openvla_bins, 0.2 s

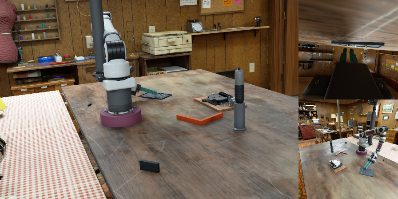R 23 -38 1828, 86 23 46, -42 -20 89, 9. Camera 450, -7 -97 -25

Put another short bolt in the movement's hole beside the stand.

129 134 130 128 130 128 31
